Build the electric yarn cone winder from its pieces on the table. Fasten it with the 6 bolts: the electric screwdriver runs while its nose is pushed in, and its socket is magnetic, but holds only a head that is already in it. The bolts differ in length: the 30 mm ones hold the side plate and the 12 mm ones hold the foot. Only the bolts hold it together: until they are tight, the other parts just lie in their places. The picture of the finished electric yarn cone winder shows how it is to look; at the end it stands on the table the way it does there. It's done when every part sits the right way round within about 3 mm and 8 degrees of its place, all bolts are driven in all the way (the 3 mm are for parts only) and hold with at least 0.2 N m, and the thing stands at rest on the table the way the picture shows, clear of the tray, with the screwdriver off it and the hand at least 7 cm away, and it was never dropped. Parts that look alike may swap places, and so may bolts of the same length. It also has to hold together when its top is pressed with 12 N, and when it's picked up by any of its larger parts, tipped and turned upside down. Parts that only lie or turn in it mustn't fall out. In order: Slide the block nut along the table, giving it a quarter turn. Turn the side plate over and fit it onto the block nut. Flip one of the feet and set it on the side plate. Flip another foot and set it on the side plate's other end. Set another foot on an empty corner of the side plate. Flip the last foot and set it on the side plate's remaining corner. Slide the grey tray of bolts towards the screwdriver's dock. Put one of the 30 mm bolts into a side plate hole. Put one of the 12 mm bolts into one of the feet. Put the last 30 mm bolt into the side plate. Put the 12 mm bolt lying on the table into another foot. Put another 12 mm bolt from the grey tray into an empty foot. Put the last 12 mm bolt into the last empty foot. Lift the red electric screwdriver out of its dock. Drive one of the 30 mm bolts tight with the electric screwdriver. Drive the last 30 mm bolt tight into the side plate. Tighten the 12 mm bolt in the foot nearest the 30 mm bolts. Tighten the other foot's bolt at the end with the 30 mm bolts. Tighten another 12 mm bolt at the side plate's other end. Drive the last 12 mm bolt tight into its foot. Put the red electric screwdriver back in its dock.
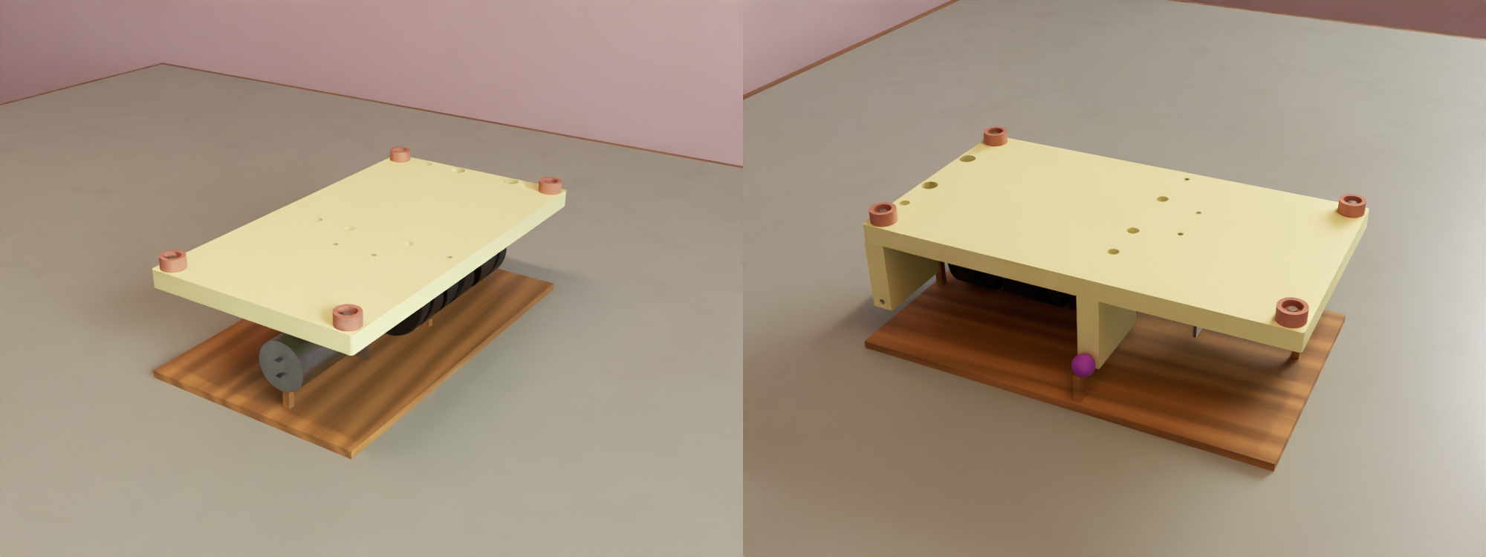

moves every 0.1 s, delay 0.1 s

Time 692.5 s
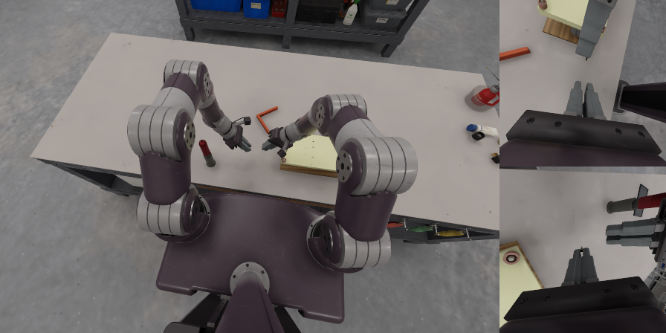C566 R520701360444582509419443513005e552594320 L499699359553584490498490401009e467589339

R547498507499500492500 L462443500488484508500
R550499508498500491500 L462446500488484508500
R550499507498500490500 L461452500489484508500
R550499508499500490500 L460461500489484509500
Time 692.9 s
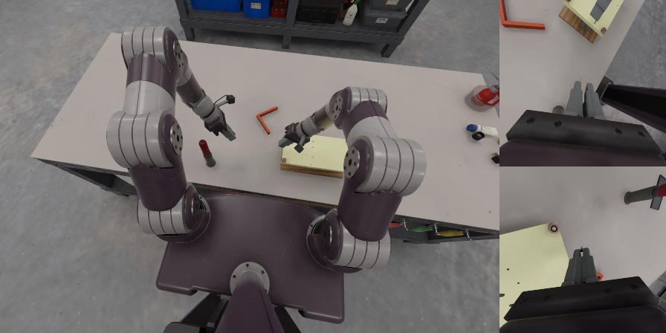C566 R539700363453588507413452514005e561591321 L483676359547588488523475406009e458567333

R550499508499500491500 L460471500489483509500
R550499508498500491500 L461482501490483509500
R551500508498500490500 L461490501490483509500
R551499508499500490500 L461496501491483509500
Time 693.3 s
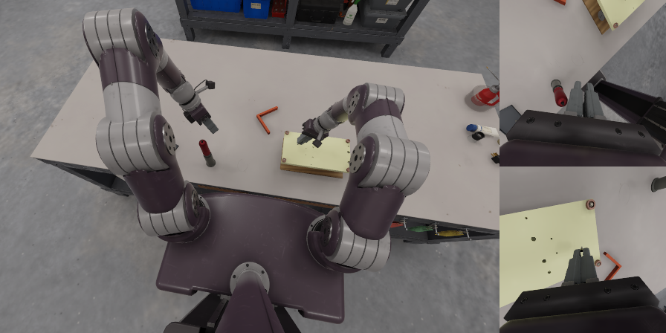C566 R560700367464593505408464515005e570590323 L466666360539591486548467419009e451558328

R550499508499500490500 L460500501491483509500
R549499508499500490500 L460502500492482509500
R549499509499500490500 L460503500493482509500
R550499508498500491500 L461504499493482509500
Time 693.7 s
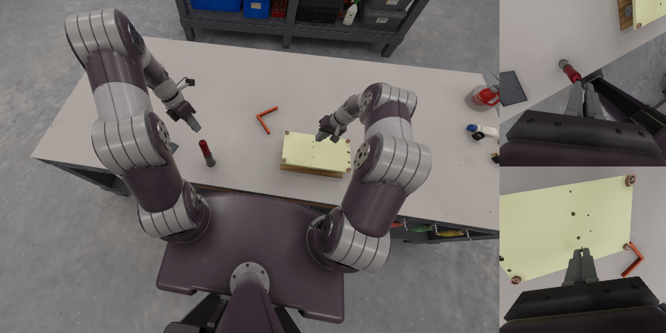C566 R581700370476597503404476515005e577592323 L450666360532593484571465439009e444558328

R551499508498500491500 L461507500493482510500
R551499508499500490500 L461511500493482510500
R550499508499500490500 L461518501494482510500
R549499507499500490500 L460527500495482510500
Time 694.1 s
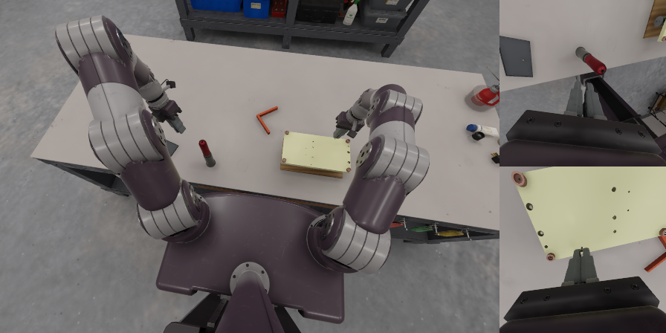C566 R602699374489599500402489516005e585597324 L434670361525595481588470463009e437562329

R542502506499500492500 L460537500495482510500
R530508504500500494500 L460547500496481510500
R517513502500500496500e506519503 L460556500496481510500
R507513500 L460562501497481511500
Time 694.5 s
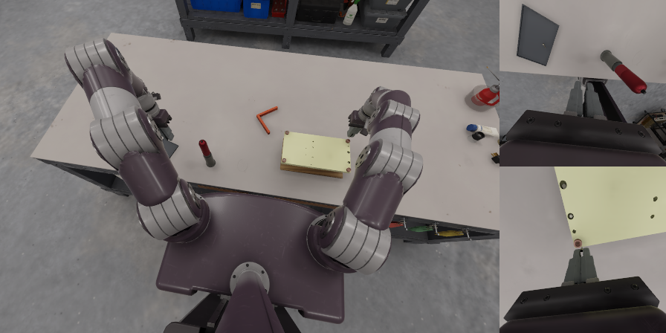C566 R617701376498600499401498516005e590606324 L417687361517596479598481490009e428574334

R502510499 L461563501497482511500
L462560501498482511500
L467556499499484509500
L476548499500489507500
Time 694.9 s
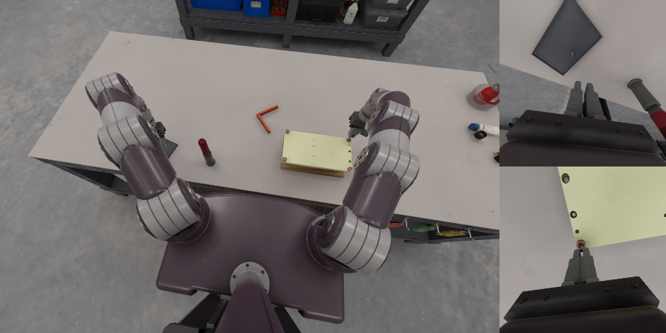C566 R618703376499600499401499516005e591608325 L400713362509597477598495520009e418604337

L486537499500494505500
R500500499 L494526499
L499516500501499502500
hold
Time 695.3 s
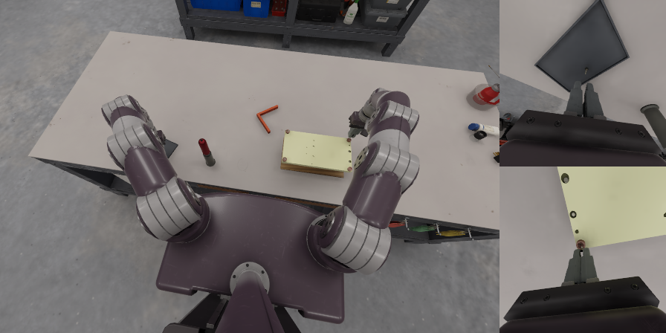C566 R618703377499600499401499516005e591608325 L396725362507597477597499525009e417615337

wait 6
L500499499
hold
hold
hold
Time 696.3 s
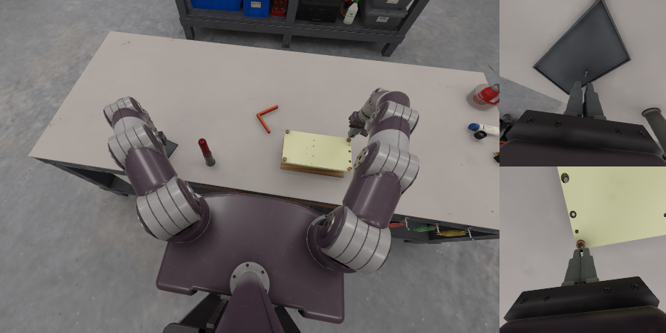C566 R618703377499600499401499516005e591608325 L396726362506597478597500525009e417617337

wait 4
L500500499
L501502500
L501503500500499500503
L501504500500499500503
L501504501501499500496
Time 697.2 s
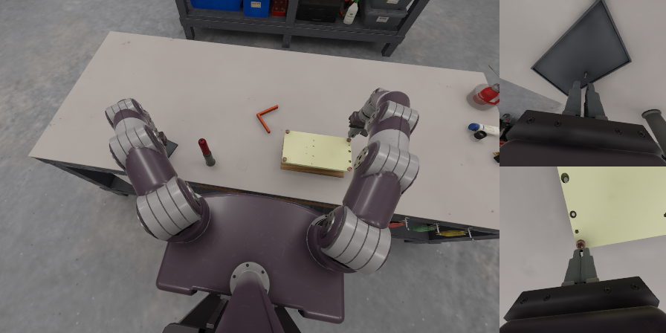C566 R618703377499600499401499516005e591608325 L396727362506597478597500526012e417618337

L501504500
L501504500
L501504500
L501504500
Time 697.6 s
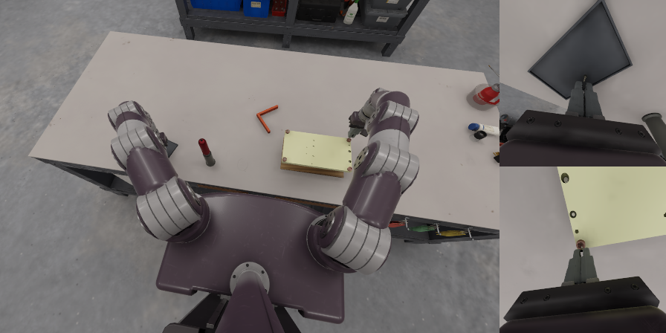C566 R618703377499600499401499516005e591608325 L397730363506597478596500527007e418622336

L500504499
L500503499
L500502499
hold
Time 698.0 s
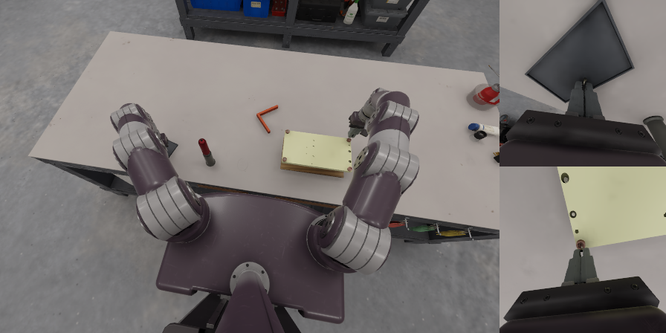C566 R618703377499600499401499516005e591608325 L397732363507597478596499526007e418623336

L500500499
L500500499500499500493
L500499499500500500500
hold
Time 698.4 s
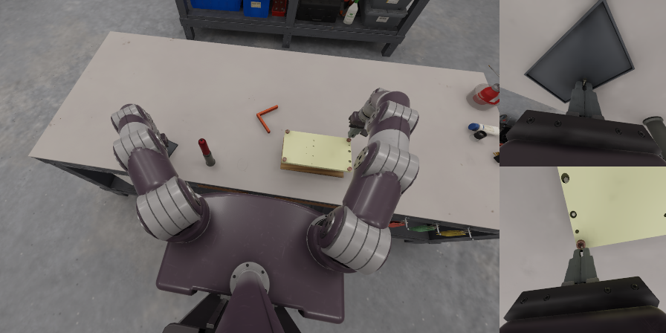C566 R618703377499600499401499516005e591608325 L396732363507597478596499527002e418624336

hold
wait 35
R500501498501500499500
R501503498501500498500
R501504498501500498500
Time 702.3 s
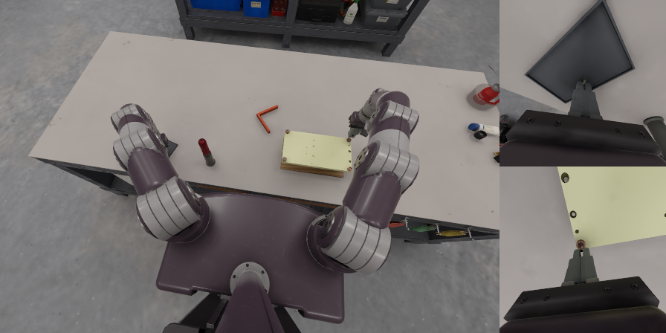C566 R618703377500600499401500516005e591608325 L396732363507597478596499526002e418624336

R501504498502500498500
R501503498502500498500
hold
R500501498
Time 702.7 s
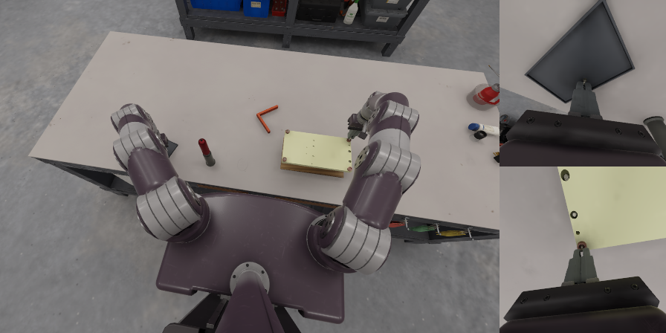C566 R619705376503600502401503516005e590607325 L396732363507597478596499526002e418624336

R500501499
R500501499
R500501499
R500501499
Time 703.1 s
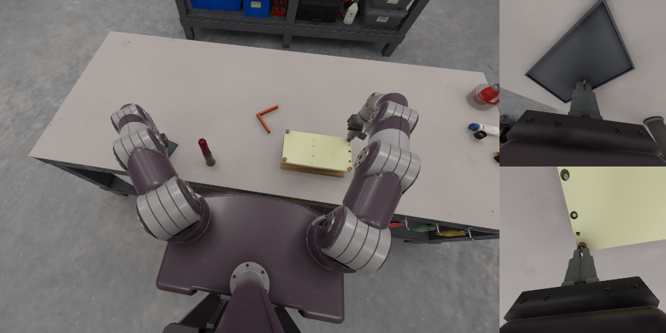C566 R619706376503600502401503516005e590608325 L396732363507597478596499526002e418624336

R500501499
R500501500
hold
R500501499
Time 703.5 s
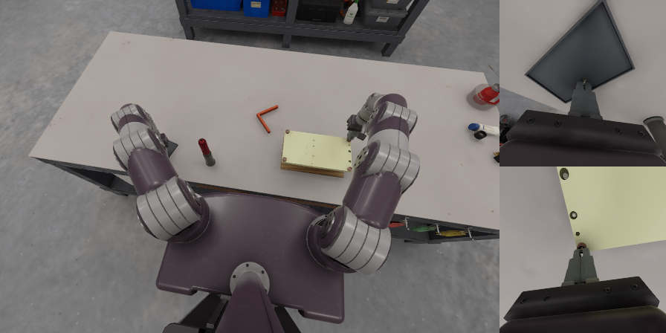C566 R619707376503600502401503516005e590609325 L396732363507597478596499526002e418624336

R500501499
R500502499
R500502499
hold
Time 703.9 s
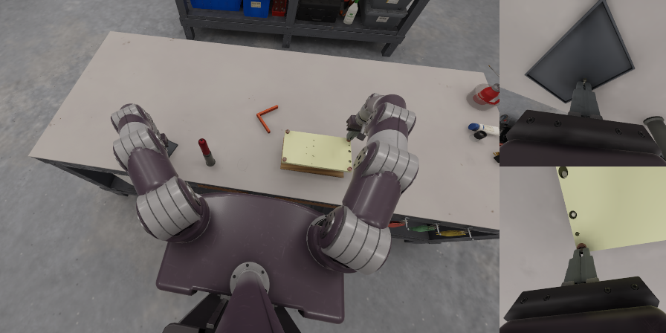C566 R619707377503600502401503516005e590609325 L396732363507597478596499526002e418624336

hold
hold
hold
hold
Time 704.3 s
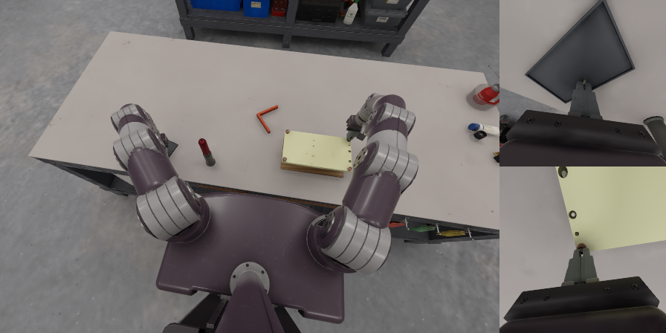C566 R619707377503600502401503516005e590610325 L396732363507597478596499526002e418624336

hold
hold
hold
hold
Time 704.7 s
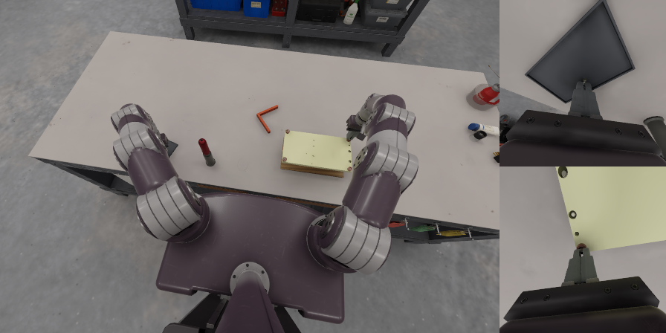C566 R619707377503600502401503516005e591610325 L397732363507597478596499526002e418624336

hold
hold
hold
hold
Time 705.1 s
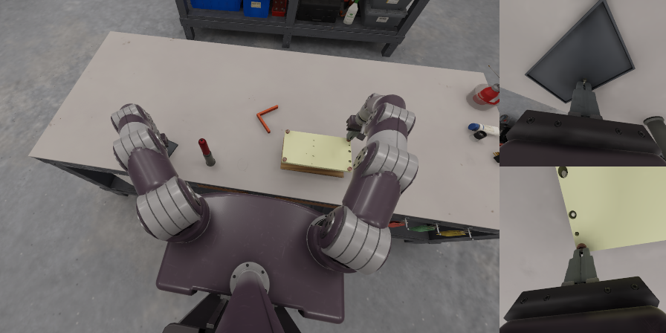C566 R619707377503600502401503516005e591610325 L397732363507597478596499526002e418624336

hold
hold
hold
hold
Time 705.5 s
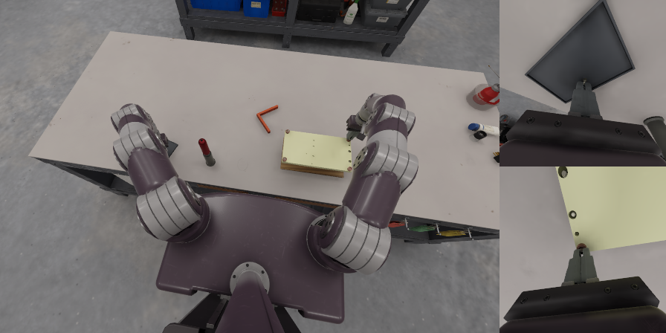C566 R619707377503600502401503516005e591610325 L397732363507597478596499526002e418624336

hold
hold
hold
hold
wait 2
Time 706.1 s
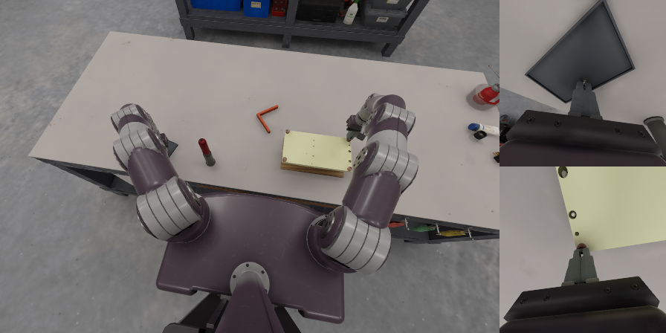C566 R619707377503600502401503516005e591610325 L397732363507597478596499526002e418624336

hold
R501500499
R501501500
hold
R499500499
R500500498
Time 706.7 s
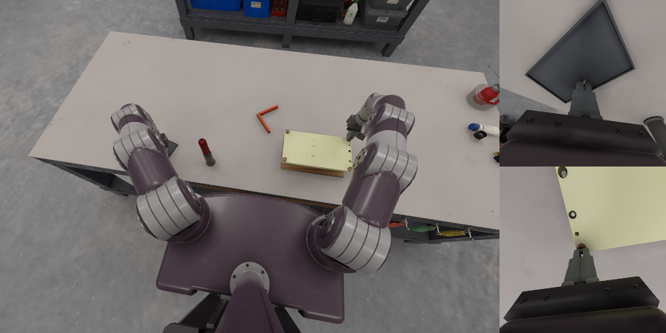C566 R619707377503600501401503516005e591610325 L397732363507597478596499526002e418624336

R501500497
R501500498
hold
R500501500
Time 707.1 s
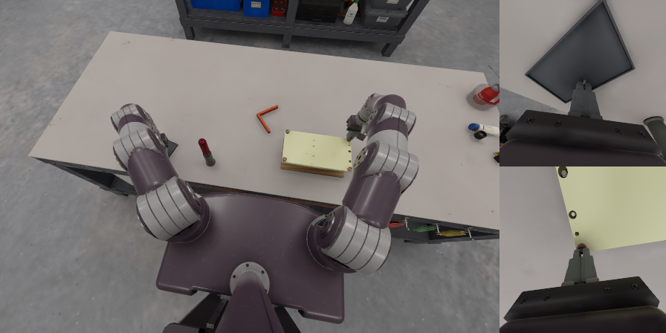C566 R619707377503600502401502516005e591609325 L397732363507597478596499526002e418624336

R500500499
hold
hold
hold
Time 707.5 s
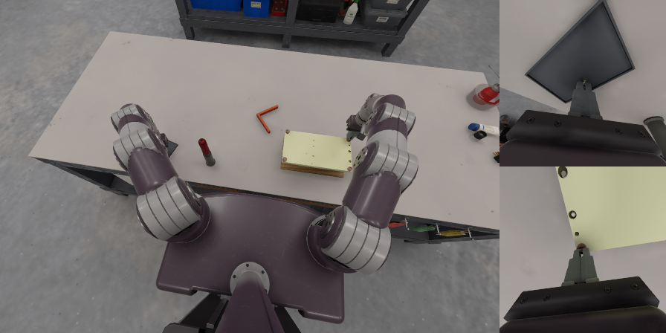C566 R619707377503600502401503516005e590610325 L396732363507597478596499526002e418624336

hold
hold
hold
hold
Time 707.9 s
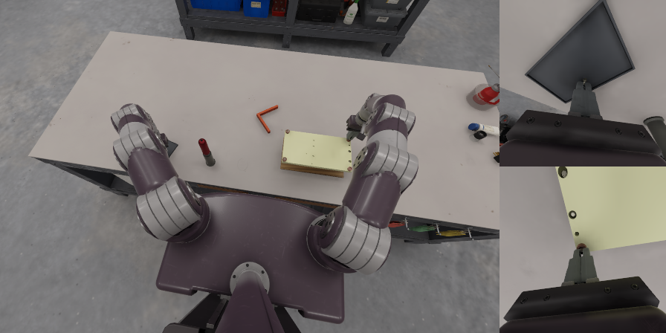C566 R619707377503600502401503516005e590610325 L396732363507597478596499526002e418624336

hold
hold
hold
hold
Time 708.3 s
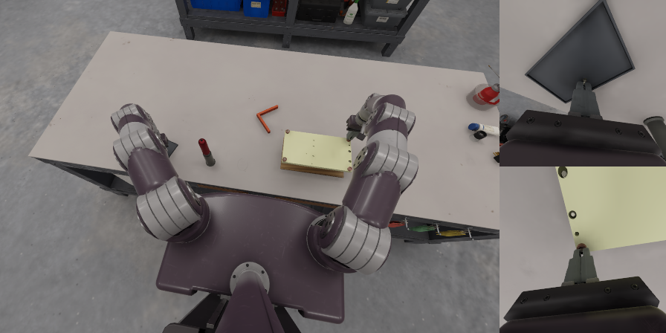C566 R619707377503600502401503516005e590610325 L396732363507597478596499526002e418624336

hold
hold
hold
hold
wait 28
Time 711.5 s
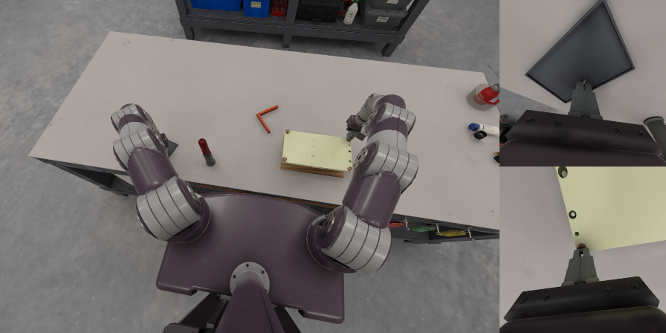C566 R619707377503600502401503516005e590610325 L396732363507597478596499526002e418624336

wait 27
R501500499500500500522
hold
R500500499
R500499499
hold
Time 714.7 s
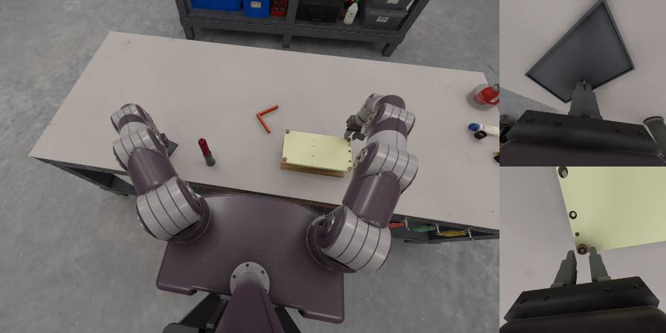C566 R619708377503600501401503516027e590610325 L396732363506597478596500526002e418624336

L501495499
L501488499
L503476499500502499500
L508462499500504498500
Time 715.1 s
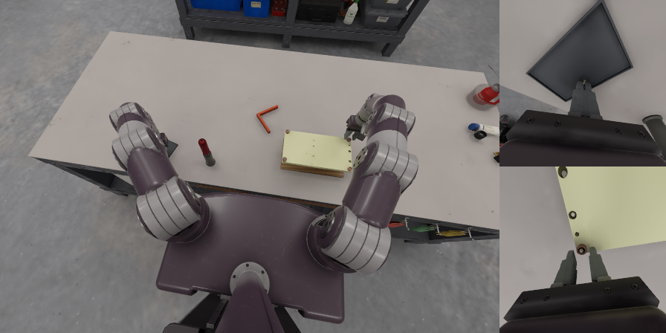C566 R619708376503600501401503516027e590610325 L397730363506597478596500526002e418621336

L518451499501508496500
L530444498502514493500
L537439497502518490500
L539434497502519490500
